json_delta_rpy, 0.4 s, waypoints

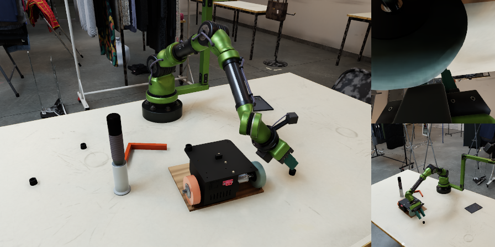R 535 167 55, 5 70 -71, -100 3 -3, 36. Camera 1000 -427 557, -77 42 -49, 47 88 2

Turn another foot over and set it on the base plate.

{"arm": {"position": {"x": 4.7, "y": 5.0, "z": -10.1}, "rotation": {"roll": 0.6, "pitch": 2.1, "yaw": -4.2}, "grip": 0.35}}
